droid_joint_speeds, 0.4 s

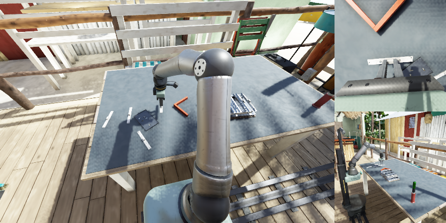R joints 15 36 29 93 -20 57 -59, 589 54 68, 0 0 -100, -98 18 0, 17. Torso joints 380. Base. Camera 10 134 630, 66 -14 -74, -20 -98 0

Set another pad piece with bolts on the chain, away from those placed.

[0.42, -0.21, 0.04, 0.07, 0.11, 0.12, -0.49, 0.89, 0.000, 0.000, 0.000, 0.000]
